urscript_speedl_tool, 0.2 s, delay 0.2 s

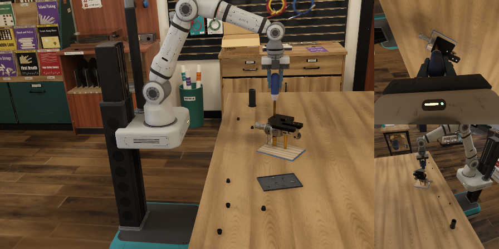R 341 464 1528, 0 100 0, 98 0 -19, 34. Base. Camera 758, -3 38 93, 100 7 0

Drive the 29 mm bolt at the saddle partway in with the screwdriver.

speedl(in_tool([-0.001, 0.001, -0.019, 0.00, 0.00, 0.00]), a=5)
rq_move(254)
set_base([0.000, 0.000, 0.00])
